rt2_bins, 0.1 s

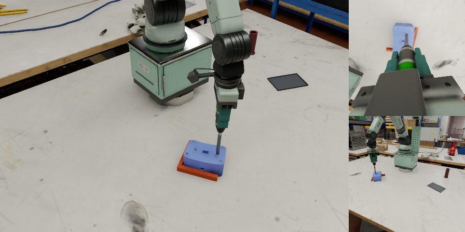R 419 -152 218, 0 -1 -100, 79 -61 0, 34. Camera 875 -688 816, -59 48 -65, 63 78 0

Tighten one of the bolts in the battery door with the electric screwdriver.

0 128 128 128 128 128 128 255
